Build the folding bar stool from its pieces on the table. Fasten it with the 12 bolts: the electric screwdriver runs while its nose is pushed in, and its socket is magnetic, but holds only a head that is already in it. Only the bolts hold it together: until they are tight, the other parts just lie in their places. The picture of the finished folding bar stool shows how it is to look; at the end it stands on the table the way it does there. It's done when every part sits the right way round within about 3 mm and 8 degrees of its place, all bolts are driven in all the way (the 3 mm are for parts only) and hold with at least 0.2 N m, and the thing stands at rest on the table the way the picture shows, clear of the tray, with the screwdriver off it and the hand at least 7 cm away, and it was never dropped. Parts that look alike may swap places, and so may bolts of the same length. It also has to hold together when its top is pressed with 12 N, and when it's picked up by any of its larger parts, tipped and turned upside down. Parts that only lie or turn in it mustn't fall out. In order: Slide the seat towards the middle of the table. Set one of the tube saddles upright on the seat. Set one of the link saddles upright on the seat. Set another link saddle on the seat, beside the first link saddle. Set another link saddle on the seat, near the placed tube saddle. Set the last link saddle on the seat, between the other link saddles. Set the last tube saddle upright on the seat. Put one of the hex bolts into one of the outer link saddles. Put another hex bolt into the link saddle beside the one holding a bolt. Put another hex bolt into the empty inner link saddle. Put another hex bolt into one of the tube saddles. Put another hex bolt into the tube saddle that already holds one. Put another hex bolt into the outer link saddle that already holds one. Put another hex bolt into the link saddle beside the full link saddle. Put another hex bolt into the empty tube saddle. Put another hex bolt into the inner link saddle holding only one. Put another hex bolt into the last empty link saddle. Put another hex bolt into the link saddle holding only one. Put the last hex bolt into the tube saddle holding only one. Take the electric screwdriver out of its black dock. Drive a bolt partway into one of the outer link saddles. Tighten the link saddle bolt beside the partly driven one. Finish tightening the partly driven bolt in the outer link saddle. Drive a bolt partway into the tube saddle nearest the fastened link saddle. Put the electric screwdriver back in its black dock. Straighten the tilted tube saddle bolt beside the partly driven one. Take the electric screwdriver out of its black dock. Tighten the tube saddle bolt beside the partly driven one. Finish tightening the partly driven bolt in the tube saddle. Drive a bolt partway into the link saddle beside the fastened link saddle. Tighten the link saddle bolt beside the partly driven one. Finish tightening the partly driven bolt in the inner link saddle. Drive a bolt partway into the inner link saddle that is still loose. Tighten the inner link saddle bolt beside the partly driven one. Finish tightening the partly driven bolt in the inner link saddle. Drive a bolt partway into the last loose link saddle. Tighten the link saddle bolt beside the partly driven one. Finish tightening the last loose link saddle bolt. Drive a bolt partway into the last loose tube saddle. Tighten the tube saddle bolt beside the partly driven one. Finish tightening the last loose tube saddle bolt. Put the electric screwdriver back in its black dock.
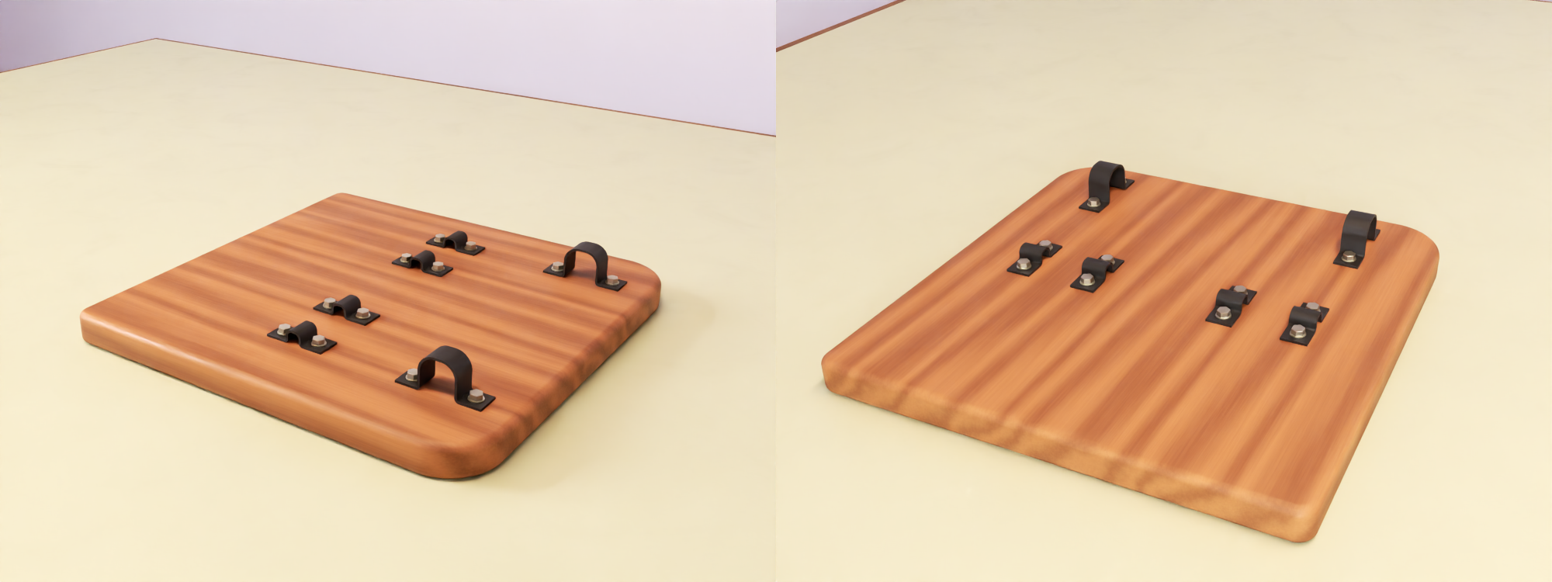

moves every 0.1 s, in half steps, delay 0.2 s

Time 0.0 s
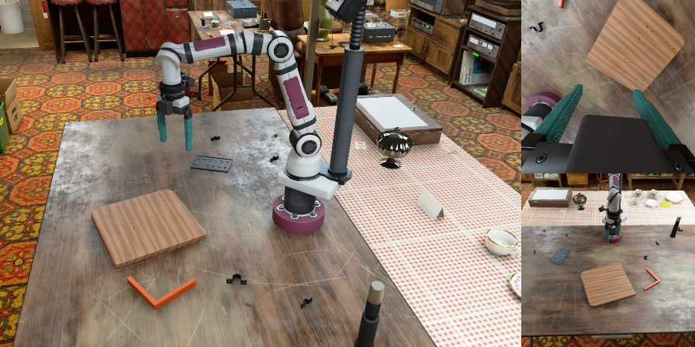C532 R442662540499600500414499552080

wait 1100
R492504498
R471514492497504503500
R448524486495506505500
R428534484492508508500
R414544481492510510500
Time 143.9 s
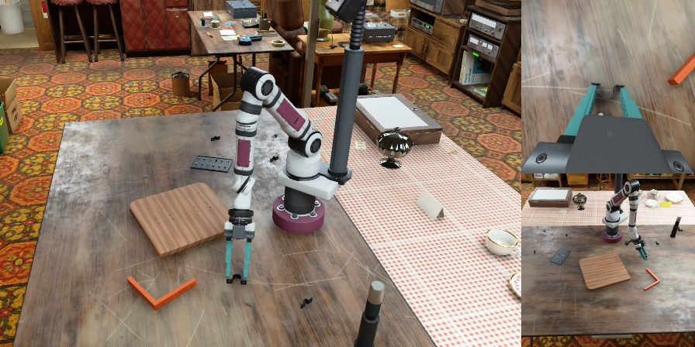C532 R487734485495586449400499508037

hold
R498500500
hold
hold
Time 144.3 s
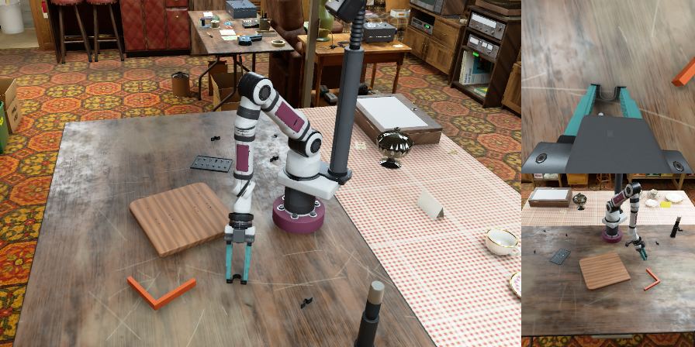C532 R488736484495586449400499508037

R500500500498502500479
hold
R500500500500500500500
hold
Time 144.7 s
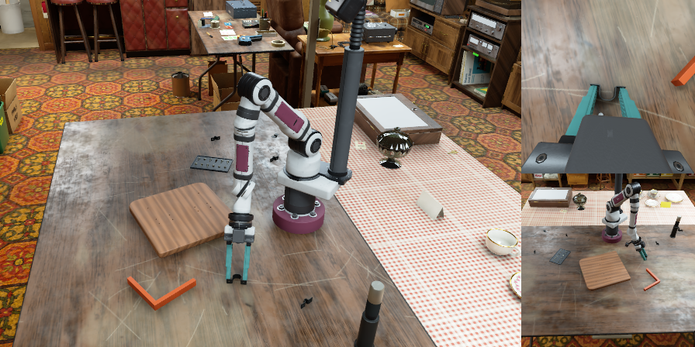C532 R487736484495586449400500509027

hold
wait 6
R502490502
R502478502
R500478502
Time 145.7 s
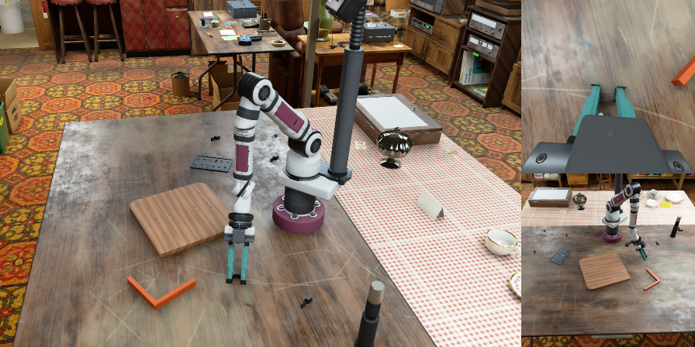C532 R487736484495586449400499508024

R500490500
hold
hold
hold
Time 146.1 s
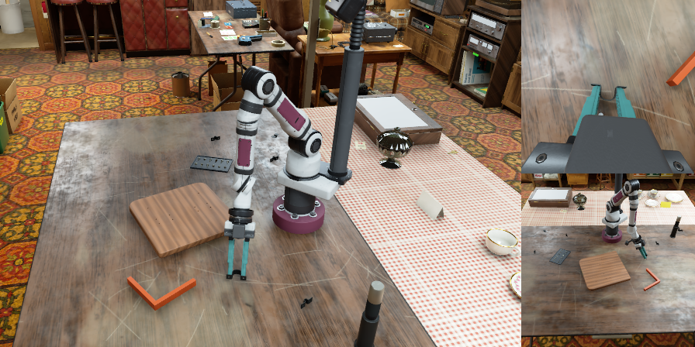C532 R487733484495586449400499508024

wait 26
R500492500
R500480500
R490468500499496504500
R478458499495490511500
R452456504492480525500
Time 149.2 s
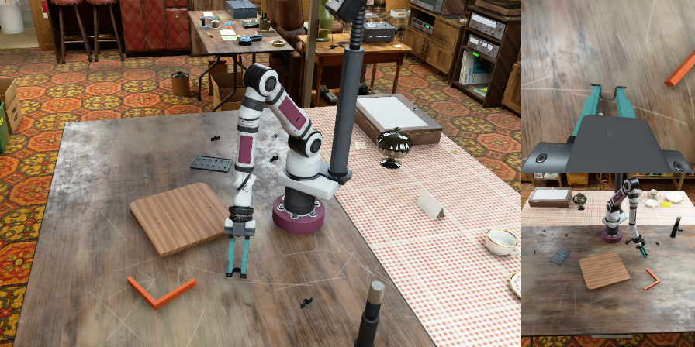C532 R487730484495586449400499508024

R425462508491468539500
R408468517494464548500
R406472528497462553500
R404474538500464555500
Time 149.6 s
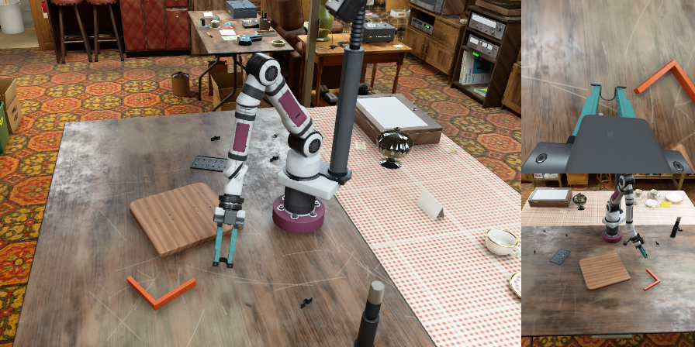C532 R475722486488581443403479491024

R406474545504466556500
R411478552508466557500
R416482557510466557500
R418486564514468556500
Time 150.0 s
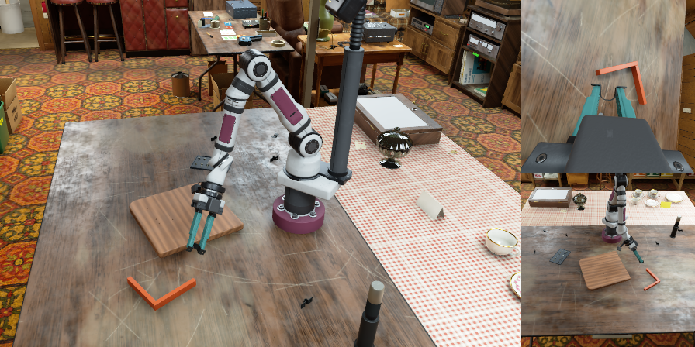C532 R456716494474574438424445467024

R421486569518470557500
R426490574523472556500
R429494581525472555500
R438498587527474555500
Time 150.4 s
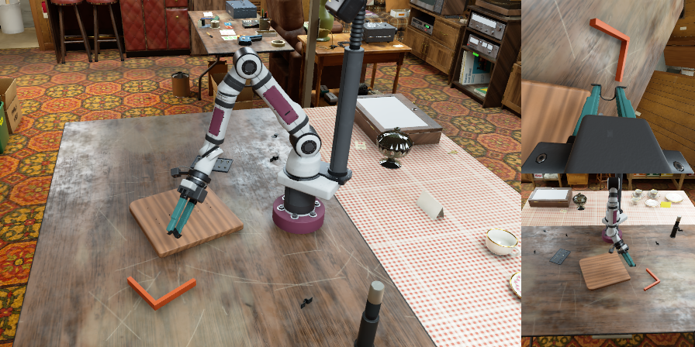C532 R439713507460567437462426445024

R443500592529474553500
R450506596534476552500
R455510601536478551500
R463510604538478549500
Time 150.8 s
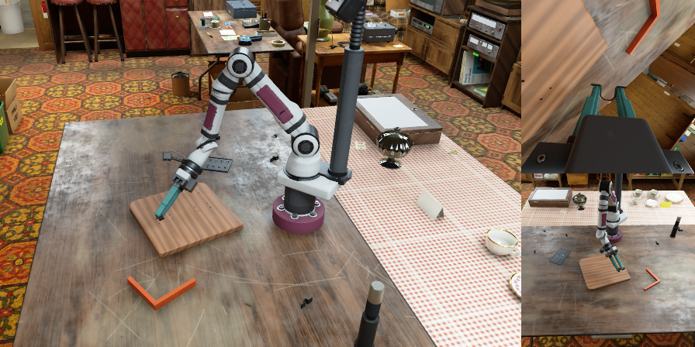C532 R426712526448561440503431428024

R469510604541478548500
R475512605543480546500
R481516606545482547500
R490522602542484542500
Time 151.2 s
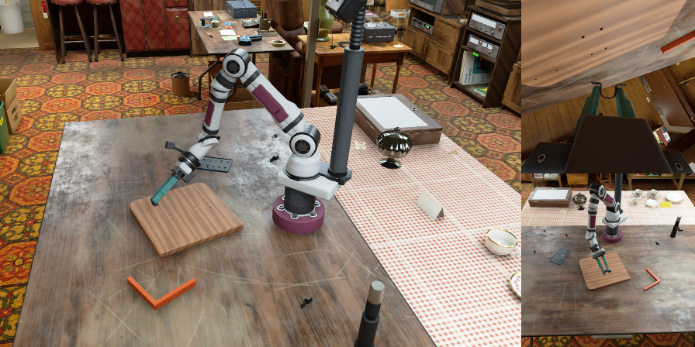C532 R418714547437556446537460416024

R496530591538486533500
R501538562526492522500
R503546531514498511500
R502534511
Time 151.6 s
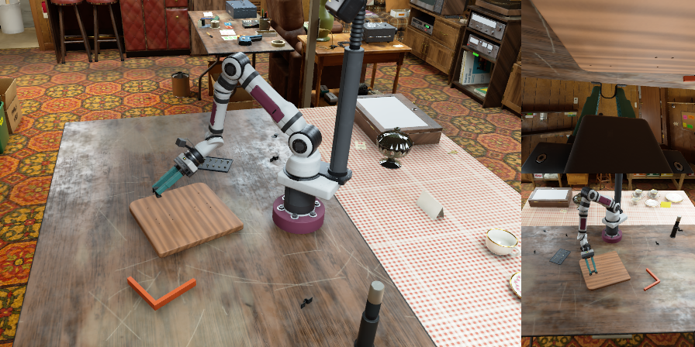C532 R416718567428551453553496415024

hold
hold
R500500500
hold
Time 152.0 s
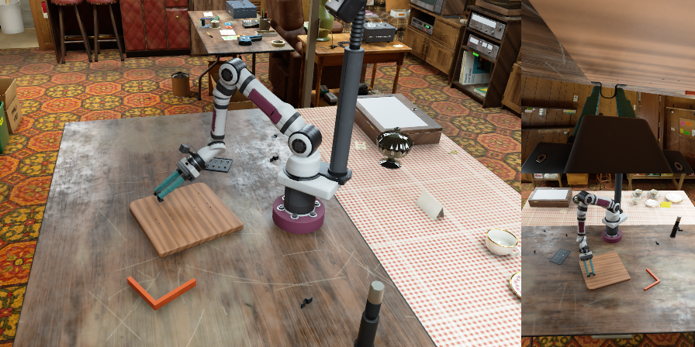C532 R417724569427551455553501415024

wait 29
R493502496
R484502490
R475502484
R467504481498500502500
R467508481
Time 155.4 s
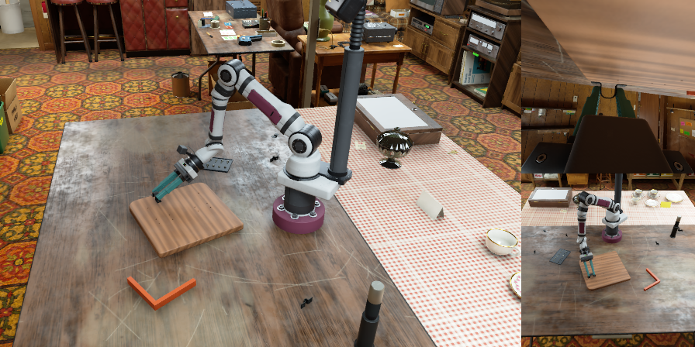C532 R414724568427551454553501415024

R471512481
R478514487500502502500
R487514493
R494510499
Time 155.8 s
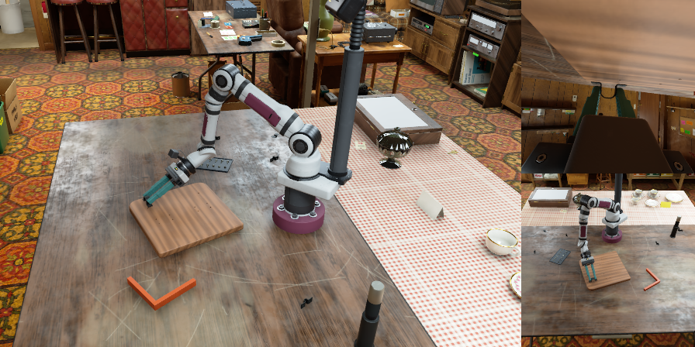C532 R408726564427550454553500415024

hold
hold
hold
hold
hold
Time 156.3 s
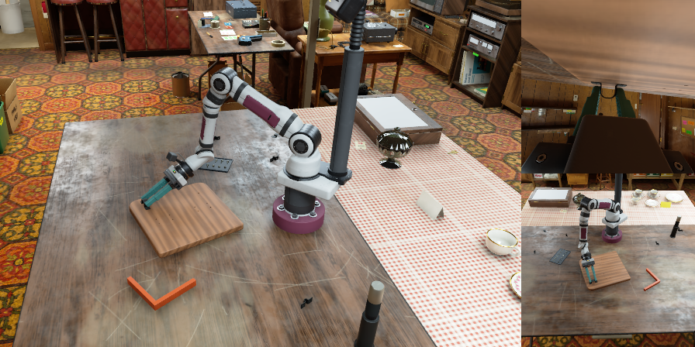C532 R407728563426549454553500415024

R500500500498500500514
R500500500498500500508
R500500500500500500500
hold
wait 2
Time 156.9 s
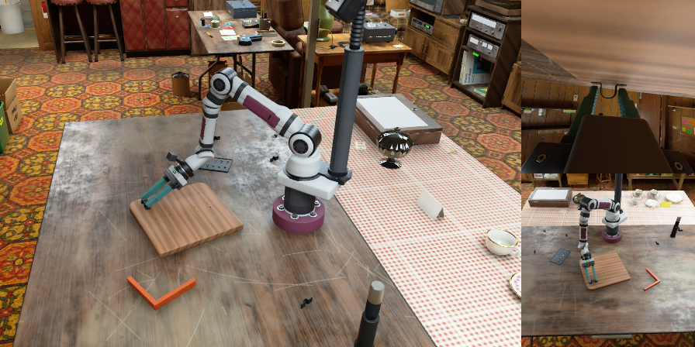C532 R407728563426549454553500415032

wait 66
R503490503
R511478506
R514470509
R514468509
R507474522502504498500
